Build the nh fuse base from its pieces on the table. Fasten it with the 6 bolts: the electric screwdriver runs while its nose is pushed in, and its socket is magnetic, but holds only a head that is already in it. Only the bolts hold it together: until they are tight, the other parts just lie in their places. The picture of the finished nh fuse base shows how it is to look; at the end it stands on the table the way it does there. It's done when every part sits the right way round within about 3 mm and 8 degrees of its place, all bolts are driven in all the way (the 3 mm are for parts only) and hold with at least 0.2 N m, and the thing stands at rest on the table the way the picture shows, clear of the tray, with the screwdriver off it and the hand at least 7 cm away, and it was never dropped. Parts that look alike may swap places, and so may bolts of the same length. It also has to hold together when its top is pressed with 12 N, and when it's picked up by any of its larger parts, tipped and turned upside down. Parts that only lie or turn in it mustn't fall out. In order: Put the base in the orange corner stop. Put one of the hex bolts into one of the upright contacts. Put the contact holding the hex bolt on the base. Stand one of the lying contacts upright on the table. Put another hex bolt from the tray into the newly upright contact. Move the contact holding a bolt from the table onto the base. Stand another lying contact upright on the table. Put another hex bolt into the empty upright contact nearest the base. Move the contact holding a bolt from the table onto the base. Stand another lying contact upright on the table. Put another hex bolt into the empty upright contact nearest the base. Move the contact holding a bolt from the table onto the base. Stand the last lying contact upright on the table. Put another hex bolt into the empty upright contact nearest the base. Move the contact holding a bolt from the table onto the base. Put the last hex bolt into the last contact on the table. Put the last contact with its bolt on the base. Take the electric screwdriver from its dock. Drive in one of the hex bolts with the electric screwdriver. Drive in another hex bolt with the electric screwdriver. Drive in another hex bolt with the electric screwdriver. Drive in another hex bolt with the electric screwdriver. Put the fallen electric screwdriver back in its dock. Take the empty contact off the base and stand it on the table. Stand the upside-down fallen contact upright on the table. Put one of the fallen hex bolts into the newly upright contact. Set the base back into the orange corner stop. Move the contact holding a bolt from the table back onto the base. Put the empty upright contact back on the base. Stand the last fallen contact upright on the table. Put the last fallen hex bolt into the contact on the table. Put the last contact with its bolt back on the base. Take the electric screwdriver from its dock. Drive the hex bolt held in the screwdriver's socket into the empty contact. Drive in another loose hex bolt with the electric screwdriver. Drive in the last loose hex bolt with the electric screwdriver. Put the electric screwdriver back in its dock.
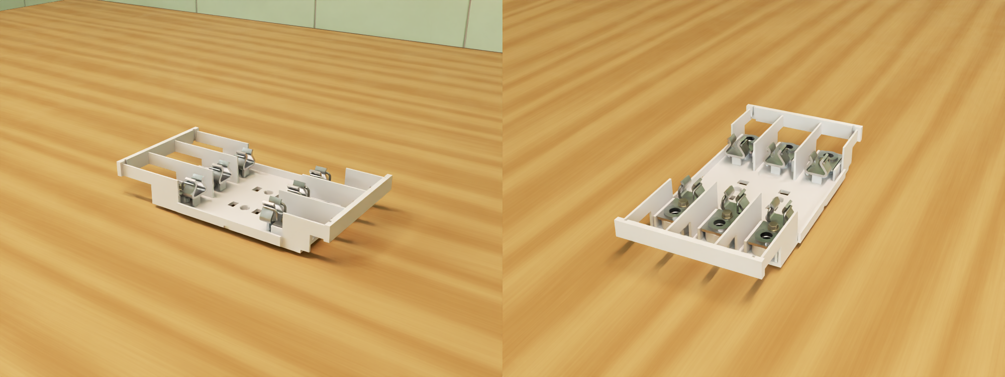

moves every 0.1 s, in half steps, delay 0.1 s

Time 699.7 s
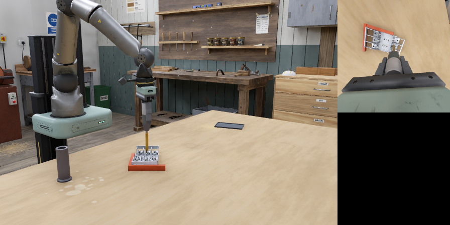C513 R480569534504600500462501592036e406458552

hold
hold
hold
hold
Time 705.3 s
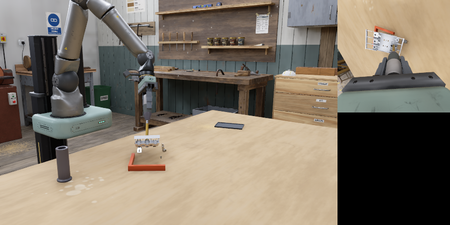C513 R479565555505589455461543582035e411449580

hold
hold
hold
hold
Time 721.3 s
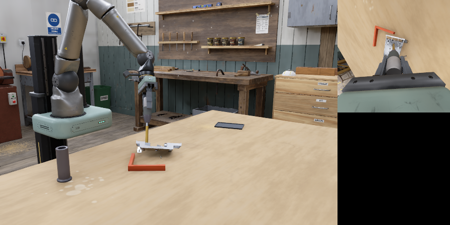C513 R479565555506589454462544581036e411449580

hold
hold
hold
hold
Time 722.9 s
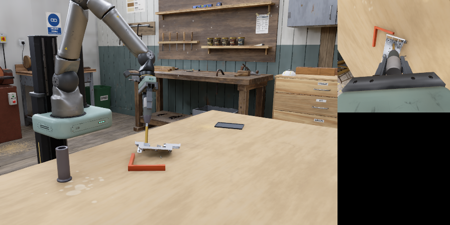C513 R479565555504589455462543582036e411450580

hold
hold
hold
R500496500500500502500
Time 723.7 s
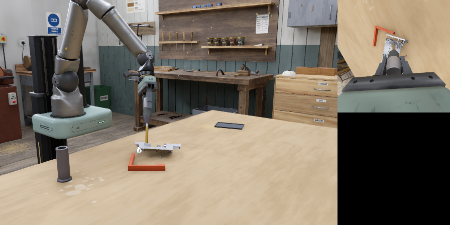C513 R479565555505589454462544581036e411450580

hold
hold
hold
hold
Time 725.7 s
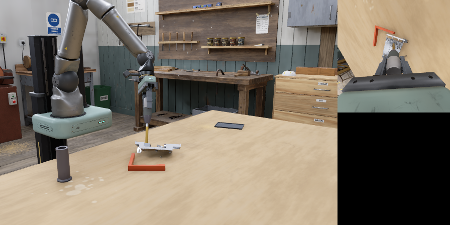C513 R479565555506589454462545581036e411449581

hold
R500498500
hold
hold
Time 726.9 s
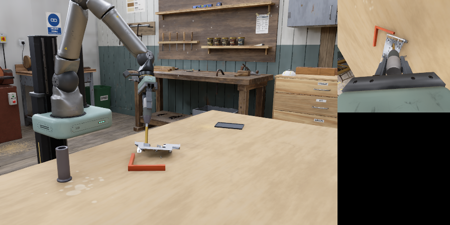C513 R479565555506589454462544581036e411449581

hold
R500498502
hold
hold
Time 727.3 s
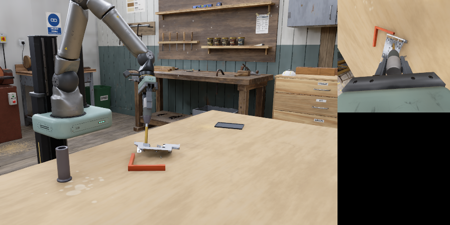C513 R479565555505589454462544581036e411450580

hold
hold
hold
hold
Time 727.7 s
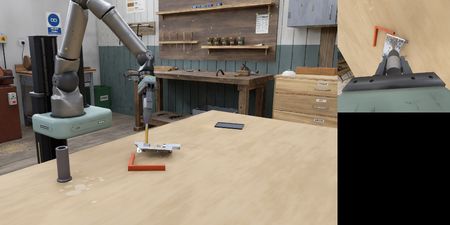C513 R479565555506589454462545581036e411449581

hold
hold
hold
hold
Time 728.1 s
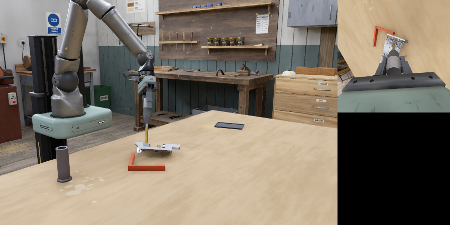C513 R479565555506589454462544581036e411449581

hold
hold
hold
hold
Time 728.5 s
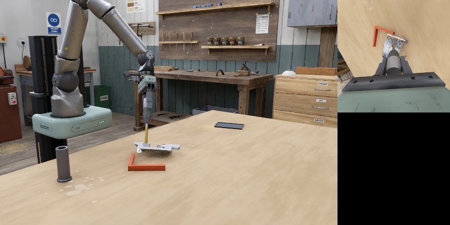C513 R479565555505589454462544581036e411449581

R500496496502500500500
R501494488508500500500
R501492482510500500500
R501490482510500500500
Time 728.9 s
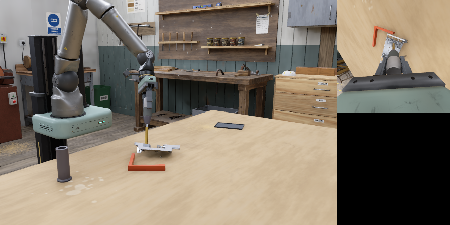C513 R479564554505590457462541583036e410449580

R501490484510500502500
R503490482510500500500
R503490482510500500500
R503488482510500500500
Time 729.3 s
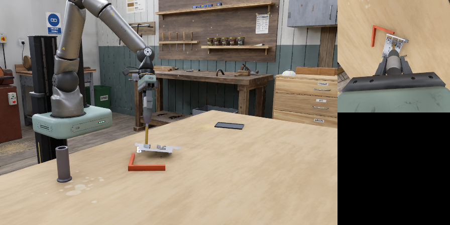C513 R479563549506594467462533586036e407449577

R503492480510500500500
R503492480510500498500
R501494480510500500500
R499494482512500501500
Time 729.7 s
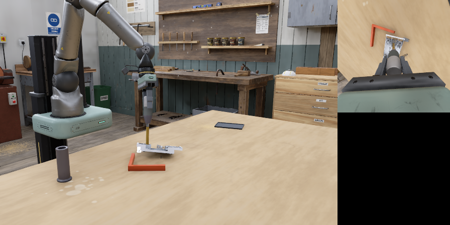C513 R480561545506596474462526589036e406449574

R501494480512500499500
R499492482510500498500
R501494482508500498500
R501494482510500500500
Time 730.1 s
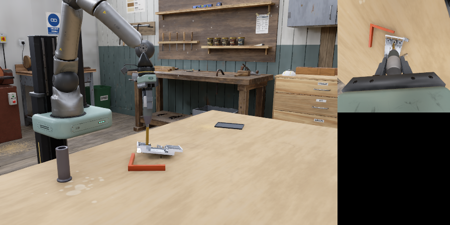C513 R480561541506598484462517591035e406450570

R503496480510500498500
R501498480510500498500
R499496480510500500500
R503498480512500499500
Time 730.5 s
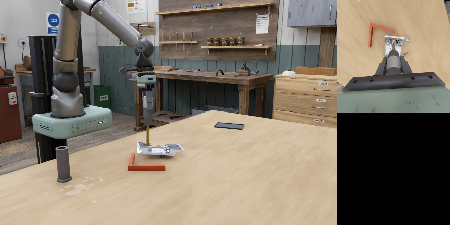C513 R480560537506599492462510592036e405452565

R501496480510500500500
R501496480510500500500
R501498480508500500500
R501500478
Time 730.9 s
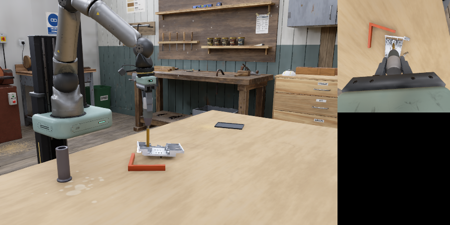C513 R481560532507600500462502593036e405454559

R503502476
R501500476500500498500
R501498476
R501500476
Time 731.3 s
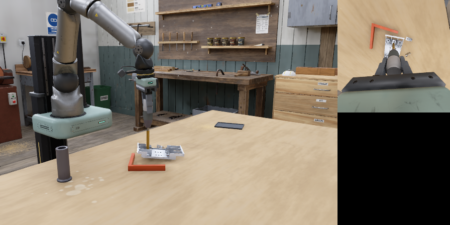C513 R481560527507600503462500593036e406456555

R501500478
R499498480
R499496478
R501496478
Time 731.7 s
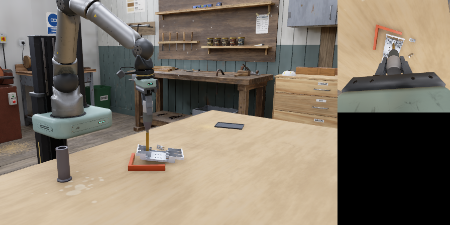C513 R481561522506600503462500593036e406458553

R499498476
R501500476
R501498478
R501498486
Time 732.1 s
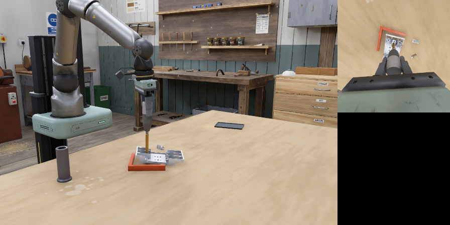C513 R481561517506600503462500593036e407459550

R502498492
R502496496
R500496498
hold
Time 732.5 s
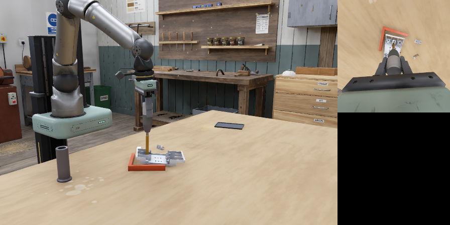C513 R482561514507600503462500593036e407460549

hold
hold
hold
hold
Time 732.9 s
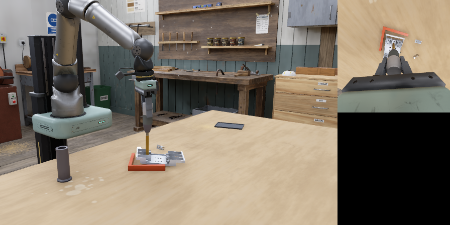C513 R482561514506600503462500593036e407460549

R500498500
hold
R500496500
hold
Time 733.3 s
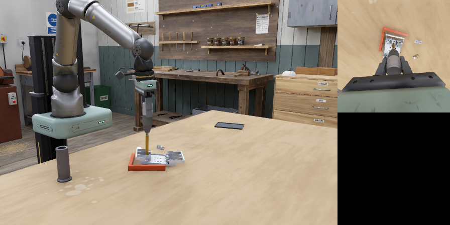C513 R482561514506600503462499593036e407460549

hold
hold
hold
hold
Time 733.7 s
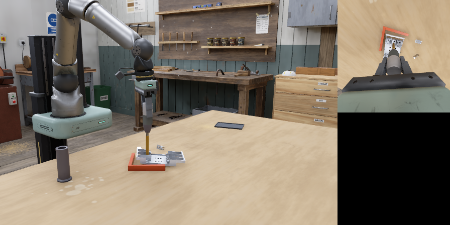C513 R482561514506600503462500593036e407460549

hold
hold
hold
hold
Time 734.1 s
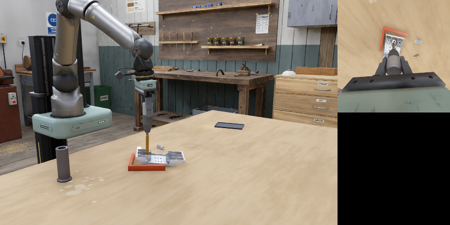C513 R482561514507600503462500593036e407460549

hold
hold
hold
hold
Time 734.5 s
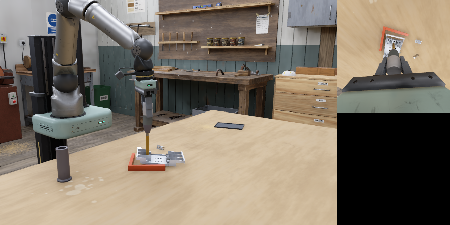C513 R482561514506600503462500593036e407460549

hold
hold
hold
hold
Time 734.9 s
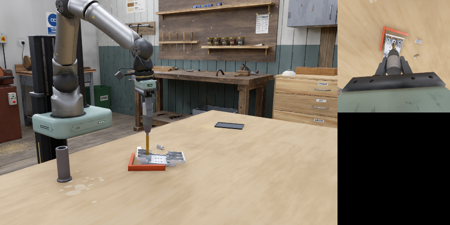C513 R482561514507600502462500593036e407460549

hold
hold
hold
hold
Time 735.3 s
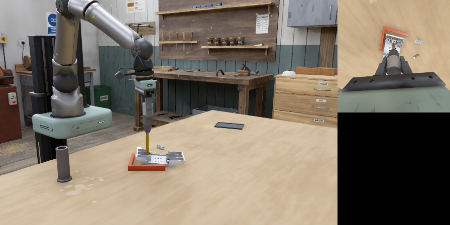C513 R482561514507600503462500593036e407460549

hold
hold
hold
hold
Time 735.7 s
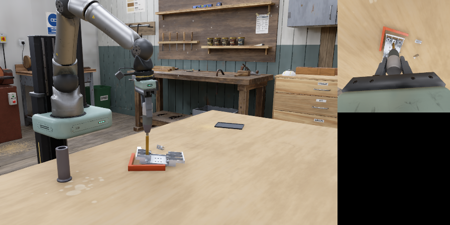C513 R482561514506600503462500593036e407460549

hold
R500498500500500498500
hold
hold
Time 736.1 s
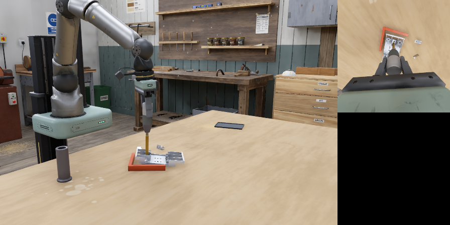C513 R482561514507600503462500593036e407460549

R500498500
R500496500
hold
hold
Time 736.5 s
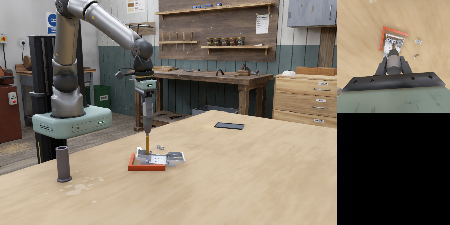C513 R482561514507600503462500593036e407460549

hold
hold
R500498500
hold
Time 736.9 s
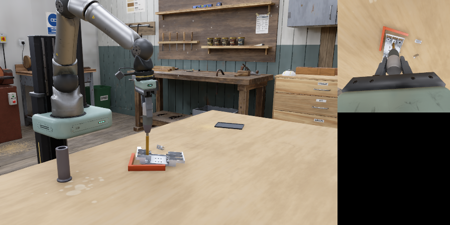C513 R482561514507600503462500593036e407460549

R500500500
R500498500
hold
hold
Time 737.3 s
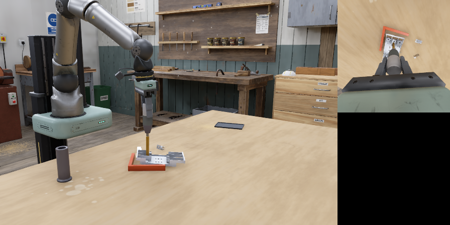C513 R482561514507600502462501593036e407460549

R500500496
R500502494
R498502494
R498504496
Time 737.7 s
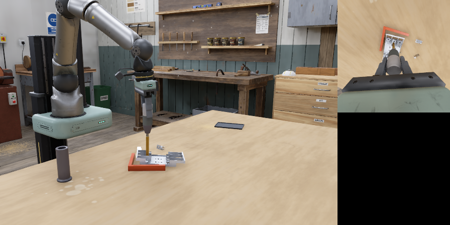C513 R482561513507600503462500593036e407461548

R498502498
R500504496
R500506498
R500508500
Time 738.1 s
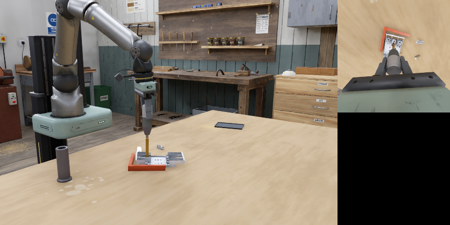C513 R482562513507600503462500593036e407461547

hold
R500504500
hold
hold
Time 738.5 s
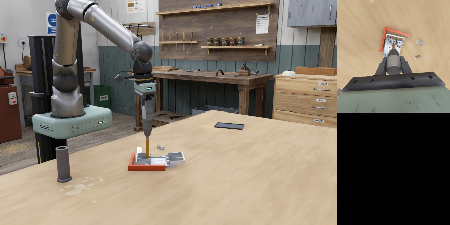C513 R482564512508600503462500593035e407461547

hold
R498502502
hold
hold
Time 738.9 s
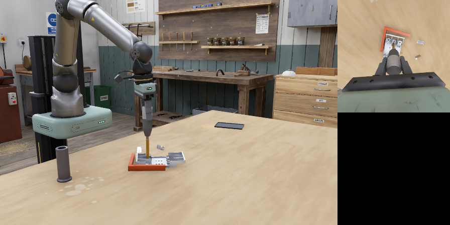C513 R482564512508600502462501593036e407461547

R500502500502500504500
hold
R498502500
hold
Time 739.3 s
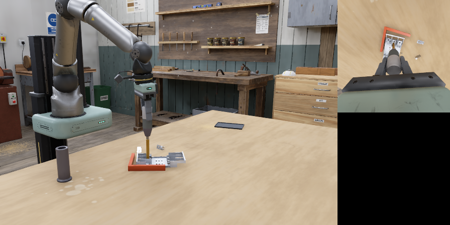C513 R482564512508600502462501593036e407461547

hold
hold
hold
R498502502
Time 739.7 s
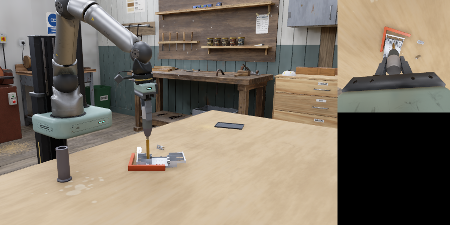C513 R482564512508600502462501593036e407461547

hold
hold
hold
hold
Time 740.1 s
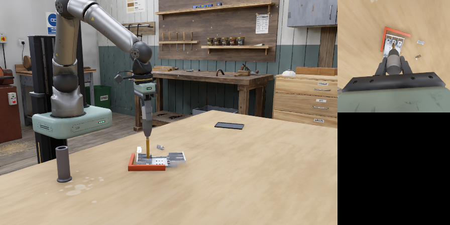C513 R482564512508600502462501593036e407461547

hold
hold
hold
hold
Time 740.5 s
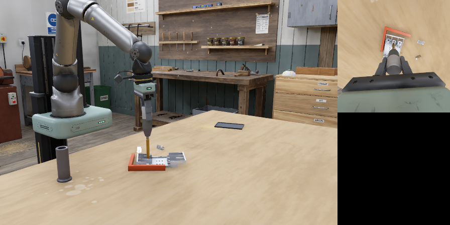C513 R481564512508600502462501593036e407461547

hold
hold
hold
hold
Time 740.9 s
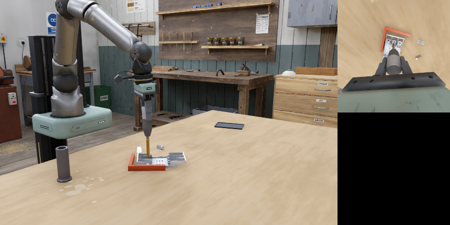C513 R482564512508600502462501593036e407461547

hold
hold
hold
hold
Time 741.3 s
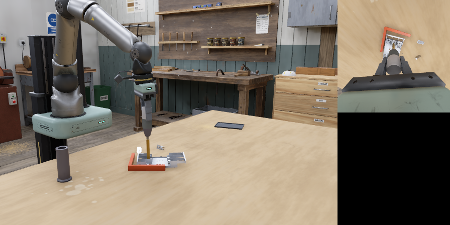C513 R482564512508600502462501593036e407461547

hold
hold
hold
hold
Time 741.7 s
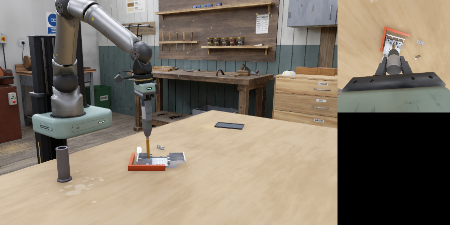C513 R482564513508600502462501593036e407461547

hold
hold
hold
hold
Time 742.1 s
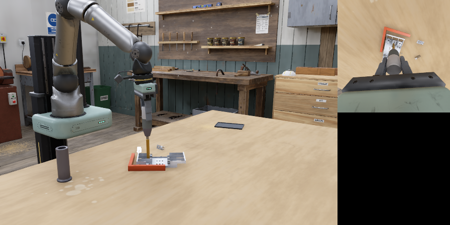C513 R481564513508600502462501593035e407461547

hold
hold
hold
hold
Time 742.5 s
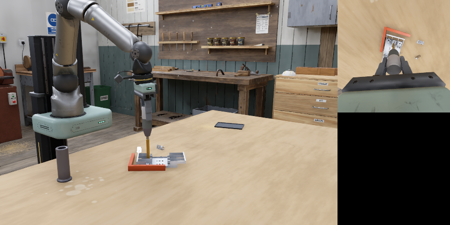C513 R481564512508600502462501593036e407461547

hold
hold
hold
hold
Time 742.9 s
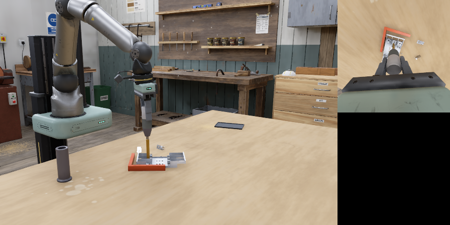C513 R481564512508600502462501593035e407461547

hold
hold
hold
hold
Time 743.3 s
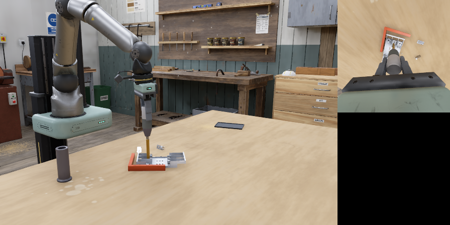C513 R481564512508600502462501593035e407461547

hold
hold
R500504502
R498502502
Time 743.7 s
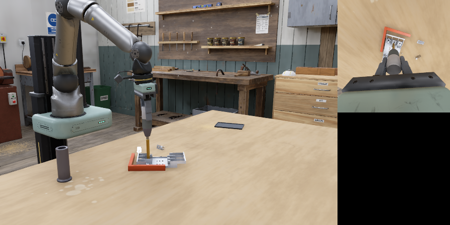C513 R482564512508600502462501593036e407461548

R498502502
hold
hold
R498504500
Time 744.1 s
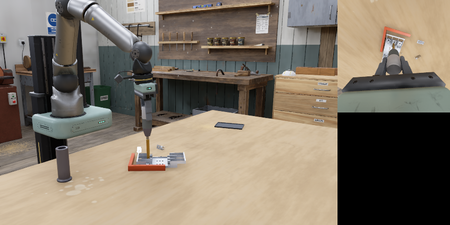C513 R482564512508600502462501593036e407461547

R498502500
hold
R498502502
hold
